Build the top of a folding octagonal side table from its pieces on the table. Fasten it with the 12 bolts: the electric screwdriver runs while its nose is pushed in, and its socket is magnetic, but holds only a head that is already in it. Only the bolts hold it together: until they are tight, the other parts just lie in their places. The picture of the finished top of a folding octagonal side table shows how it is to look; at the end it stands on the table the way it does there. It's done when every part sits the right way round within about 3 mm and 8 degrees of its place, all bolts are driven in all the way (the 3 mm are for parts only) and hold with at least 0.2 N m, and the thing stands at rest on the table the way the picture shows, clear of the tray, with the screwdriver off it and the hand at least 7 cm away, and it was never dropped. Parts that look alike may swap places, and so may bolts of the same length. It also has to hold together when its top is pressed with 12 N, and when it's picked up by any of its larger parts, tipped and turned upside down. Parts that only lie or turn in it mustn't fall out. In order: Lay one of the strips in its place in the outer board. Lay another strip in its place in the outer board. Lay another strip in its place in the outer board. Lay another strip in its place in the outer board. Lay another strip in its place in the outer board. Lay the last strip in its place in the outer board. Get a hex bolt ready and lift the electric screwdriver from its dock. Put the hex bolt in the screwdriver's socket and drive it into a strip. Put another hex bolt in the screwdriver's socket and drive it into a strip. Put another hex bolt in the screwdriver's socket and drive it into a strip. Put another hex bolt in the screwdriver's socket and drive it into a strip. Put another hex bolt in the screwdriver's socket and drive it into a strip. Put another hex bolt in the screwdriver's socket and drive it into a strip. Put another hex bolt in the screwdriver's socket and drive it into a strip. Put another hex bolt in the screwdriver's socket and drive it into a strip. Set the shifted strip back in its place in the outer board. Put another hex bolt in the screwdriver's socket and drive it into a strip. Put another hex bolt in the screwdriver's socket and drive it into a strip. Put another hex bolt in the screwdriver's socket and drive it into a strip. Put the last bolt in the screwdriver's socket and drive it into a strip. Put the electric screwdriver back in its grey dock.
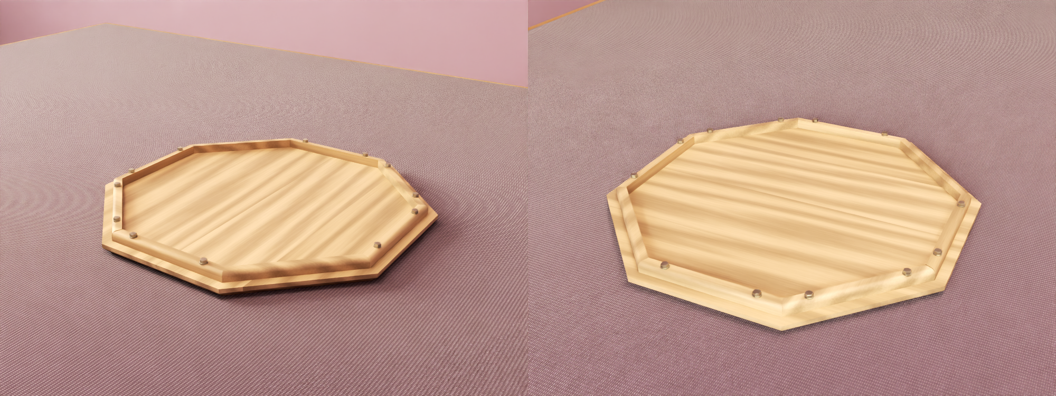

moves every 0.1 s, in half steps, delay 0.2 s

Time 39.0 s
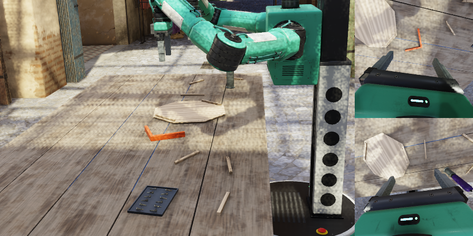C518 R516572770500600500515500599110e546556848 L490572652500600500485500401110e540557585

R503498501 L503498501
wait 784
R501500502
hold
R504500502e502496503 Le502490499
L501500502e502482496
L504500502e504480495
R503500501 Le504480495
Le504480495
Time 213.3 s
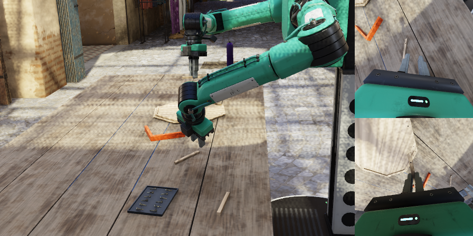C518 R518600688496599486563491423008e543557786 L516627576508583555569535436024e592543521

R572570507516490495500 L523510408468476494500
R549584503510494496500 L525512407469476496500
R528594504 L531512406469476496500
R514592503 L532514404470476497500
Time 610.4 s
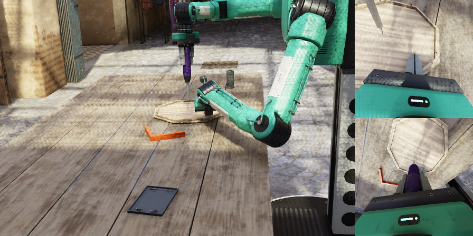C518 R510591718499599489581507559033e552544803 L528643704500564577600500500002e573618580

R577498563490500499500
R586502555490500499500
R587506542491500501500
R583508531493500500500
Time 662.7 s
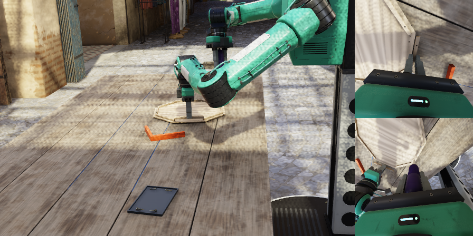C518 R544598722499597476581515557033e574553822 L509639680500600500498500400008e532586590

hold
hold
hold
hold
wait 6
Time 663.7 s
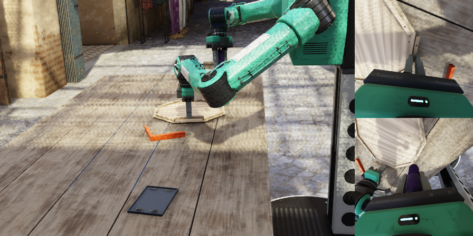C518 R544598722499597476581515557033e574553822 L509639680500600500498500400008e532586590

hold
hold
hold
hold
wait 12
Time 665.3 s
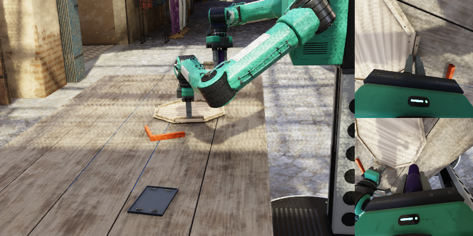C518 R544598722499597476581515557033e574553822 L509639680500600500498500400008e532586590

hold
hold
hold
hold
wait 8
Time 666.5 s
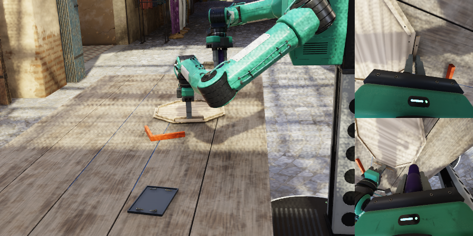C518 R544598722499597476581515557033e574553822 L509639680500600500498500400008e532586590

hold
hold
hold
hold
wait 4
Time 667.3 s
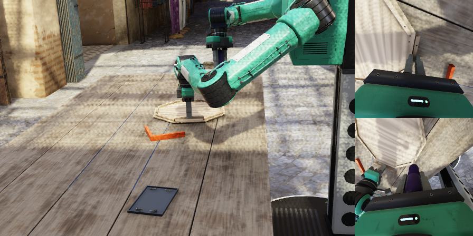C518 R544598722499597476581515557033e574553822 L509639680500600500498500400008e532586590

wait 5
L503498501
L503502508e495496510
L501506516
L500510519
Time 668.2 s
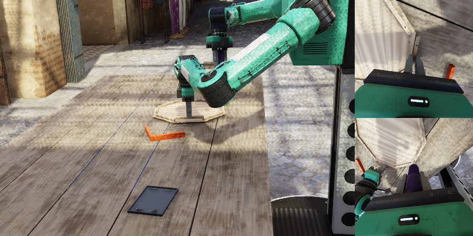C518 R544598722499597476581515557033e574553822 L509639680500600500498500400008e532586590

L502510515
L504508510
L501504506
L500504504
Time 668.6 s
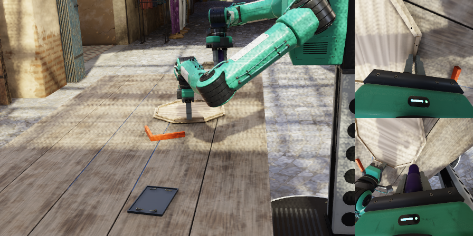C518 R544598722499597476581515557033e574553822 L509642684500600500498500400008e532587594

hold
L501502502
L502502499
L502504499
